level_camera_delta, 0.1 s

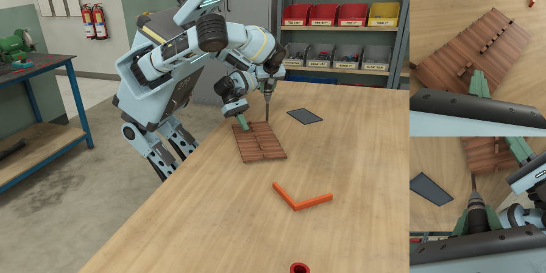R 232 510 1353, -4 89 46, -100 0 -8, 36. L 127 647 1270, 38 74 -56, -83 0 -56, 0. Base. Camera 674, -3 47 88, 100 7 0

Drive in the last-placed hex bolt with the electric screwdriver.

R500502500500500500464 L500507500501500501500 B500500500
